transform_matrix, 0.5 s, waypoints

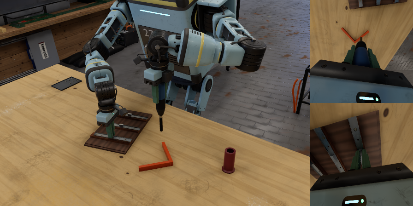R 513 53 40, -2 2 -100, 95 32 -1, 7. L 450 270 259, 0 0 -100, -100 0 0, 35. Base. Camera 1262 930 836, -66 -56 -50, -63 78 -3
right matrix: -0.320 0.947 -0.015 0.513 0.947 0.320 0.024 0.053 0.028 -0.006 -1.000 0.040; gripper: 0.007
left matrix: -0.001 -1.000 0.000 0.450 -1.000 0.001 -0.004 0.270 0.004 0.000 -1.000 0.259; gripper: 0.035
base: 0.000 0.000 0.000

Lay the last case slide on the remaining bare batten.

right matrix: -0.320 0.947 -0.016 0.513 0.947 0.320 0.026 0.052 0.030 -0.006 -1.000 0.036; gripper: 0.000
left matrix: 0.005 -1.000 -0.005 0.450 -1.000 -0.005 0.000 0.270 0.000 0.005 -1.000 0.260; gripper: 0.000
